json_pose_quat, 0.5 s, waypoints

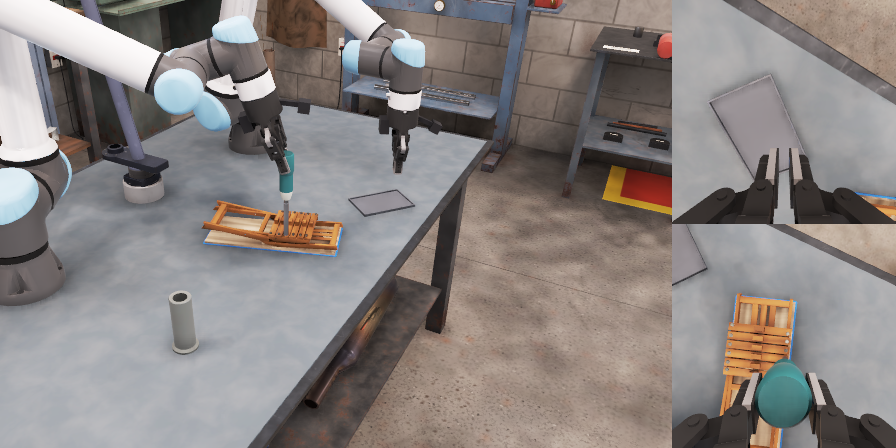R 452 -44 226, 29 15 -95, 44 -90 -1, 34. L 601 256 131, 0 0 -100, 48 -88 0, 8. Camera 1077 -1069 772, -38 78 -51, 89 45 3
{"right": {"position": [0.452, -0.044, 0.226], "rotation": [0.041, -0.962, -0.220, -0.158], "gripper": 0.034}, "left": {"position": [0.601, 0.256, 0.131], "rotation": [0.001, 0.968, 0.250, -0.003], "gripper": 0.008}}

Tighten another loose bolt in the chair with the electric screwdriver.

{"right": {"position": [0.451, -0.075, 0.226], "rotation": [0.120, -0.955, -0.207, -0.176], "gripper": 0.000}, "left": {"gripper": 0.009}}
